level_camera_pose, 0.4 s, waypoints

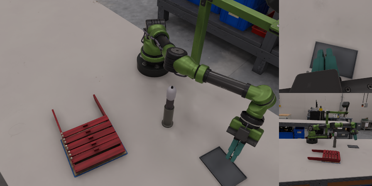R 298 792 461, -33 85 -42, -79 0 62, 6. Camera 910, 0 73 68, 100 0 0
R574698365467585458421500562006

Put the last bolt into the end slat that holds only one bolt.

R534695373462585463430500571000
